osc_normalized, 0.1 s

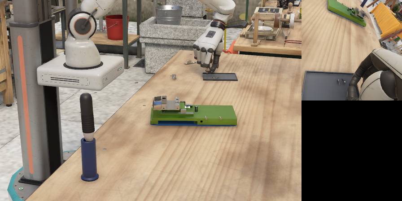R 589 173 780, 0 0 -100, -32 -95 0, 0, tips 25 58 154, 27 74 156, 10 63 93, -14 59 83, -31 58 75. Base. Camera 951 -1918 1415, -27 90 -34, 96 29 0

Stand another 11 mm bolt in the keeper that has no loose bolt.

[0.001, 0.000, 0.004, 0.000, 0.000, 0.000, 1.00, 0.000, 0.000, 0.000, 0.000, 0.000, 0.000, 0.000, 0.000, 0.000, 0.000, 0.000, 0.000, 0.003, 0.001, 0.012, 0.000, 0.000, 0.000]
